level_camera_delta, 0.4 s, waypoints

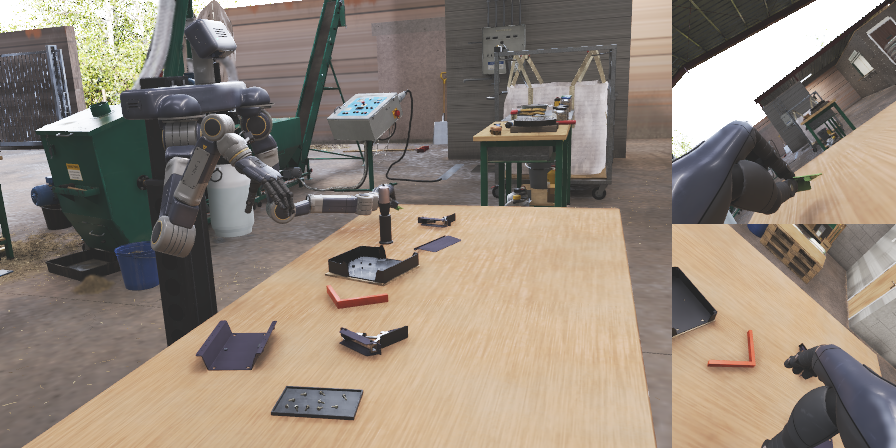R -187 328 1563, 0 100 0, 93 0 -36, 96, tips 15 -12 123, 21 106 124, 4 106 125, -13 107 122, -28 104 102. L 194 520 2448, 37 64 67, -31 77 -56, 0, tips 15 -38 124, 17 -49 125, 6 -45 63, -10 -43 56, -22 -41 51. Base. Camera 580, -1 23 97, 100 6 0

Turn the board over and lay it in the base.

R500500500500500500495i497500500m500466493r500476499l501488505 L500500500500500501500t503486495i500505498m500500500r500500500l500500500
